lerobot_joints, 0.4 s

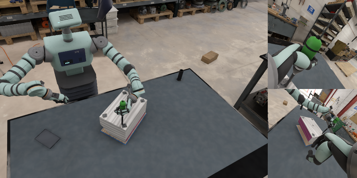R joints 65 61 -37 103 133 -91 13, 467 -148 296, -18 8 -98, 36 93 1, 4, tips 15 27 91, 15 52 91, 6 37 62. L joints 60 39 -24 64 123 -56 43, 670 124 313, -8 -97 -23, -100 7 6, 0, tips 13 -34 103, 17 -39 104, 4 -37 101. Torso joints 248. Base. Camera 1314 -112 1151, -64 34 -69, 42 90 5
{"right_j1.pos": 65.1, "right_j2.pos": 61.3, "right_j3.pos": -36.8, "right_j4.pos": 102.7, "right_j5.pos": 132.6, "right_j6.pos": -90.9, "right_j7.pos": 13.5, "right_grip.pos": 5, "right_thumb_x.pos": 14.5, "right_thumb_y.pos": 27.3, "right_thumb_z.pos": 90.8, "right_index_x.pos": 15.1, "right_index_y.pos": 51.9, "right_index_z.pos": 91.2, "right_middle_x.pos": 5.6, "right_middle_y.pos": 36.7, "right_middle_z.pos": 61.9, "left_j1.pos": 59.6, "left_j2.pos": 38.9, "left_j3.pos": -23.8, "left_j4.pos": 64.1, "left_j5.pos": 122.8, "left_j6.pos": -55.7, "left_j7.pos": 43.4, "left_grip.pos": 0, "left_thumb_x.pos": 12.8, "left_thumb_y.pos": -34.1, "left_thumb_z.pos": 102.7, "left_index_x.pos": 17.4, "left_index_y.pos": -39.4, "left_index_z.pos": 103.7, "left_middle_x.pos": 3.9, "left_middle_y.pos": -37.2, "left_middle_z.pos": 101.3, "t1.pos": 247.8, "forward.pos": 0.0, "left.pos": 0.0, "turn_left.pos": 0.0}

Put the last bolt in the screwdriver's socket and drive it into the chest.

{"right_j1.pos": 65.2, "right_j2.pos": 61.3, "right_j3.pos": -36.8, "right_j4.pos": 102.6, "right_j5.pos": 132.6, "right_j6.pos": -90.9, "right_j7.pos": 13.5, "right_grip.pos": 5, "right_thumb_x.pos": 14.6, "right_thumb_y.pos": 27.4, "right_thumb_z.pos": 90.9, "right_index_x.pos": 15.1, "right_index_y.pos": 51.9, "right_index_z.pos": 91.1, "right_middle_x.pos": 5.6, "right_middle_y.pos": 36.8, "right_middle_z.pos": 62.1, "left_j1.pos": 59.3, "left_j2.pos": 38.6, "left_j3.pos": -23.5, "left_j4.pos": 63.7, "left_j5.pos": 123.1, "left_j6.pos": -55.7, "left_j7.pos": 42.9, "left_grip.pos": 0, "left_thumb_x.pos": 19.2, "left_thumb_y.pos": -52.6, "left_thumb_z.pos": 94.5, "left_index_x.pos": 15.4, "left_index_y.pos": -19.4, "left_index_z.pos": 92.0, "left_middle_x.pos": 4.0, "left_middle_y.pos": -36.1, "left_middle_z.pos": 100.7, "t1.pos": 247.6, "forward.pos": 0.0, "left.pos": -0.1, "turn_left.pos": 0.0}
